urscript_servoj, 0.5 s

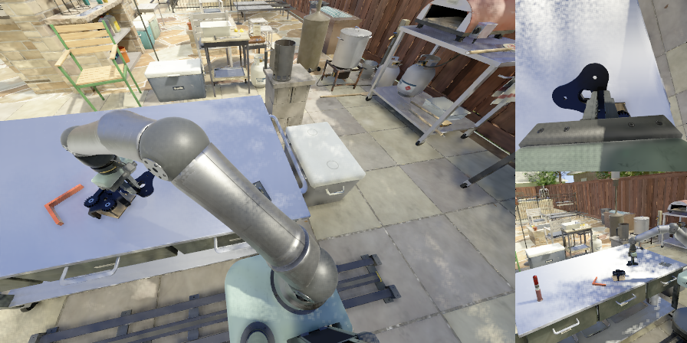R joints -49 41 5 72 -4 68 -11, 429 485 133, -1 -1 -100, -90 43 0, 11. Torso joints 406. Base. Head -13 52. Camera 6 133 651, 60 -14 -78, -23 -97 0
servoj([-0.8465, 0.7110, 0.0834, 1.2548, -0.0634, 1.1836, -0.1943])
rq_move(230)
set_torso([0.406])
set_base([0.000, 0.000, 0.0000])
set_head([-0.2335, 0.9025])

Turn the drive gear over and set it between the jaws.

servoj([-0.8476, 0.7073, 0.0823, 1.2569, -0.0653, 1.1835, -0.1931])
rq_move(255)
set_base([0.005, 0.124, 0.0028])
